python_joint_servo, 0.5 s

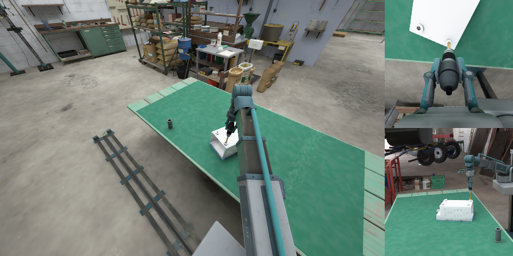R joints -41 107 104 103 0 -107 34, 532 419 282, 1 1 -100, 13 -99 0, 29. Torso joints 580. Base. Head 44 46. Camera 13 226 811, 50 48 -72, 69 -72 0
arm.servo_j([-0.718, 1.875, 0.104, 0.103, -0.002, -1.863, 0.585])
arm.gripper.move(0.029)
torso.move(0.580)
base.move(0.000, 0.000, 0.000)
head.move(0.762, 0.802)

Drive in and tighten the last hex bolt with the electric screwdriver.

arm.servo_j([-0.718, 1.877, 0.104, 0.104, -0.003, -1.866, 0.585])
arm.gripper.move(0.000)
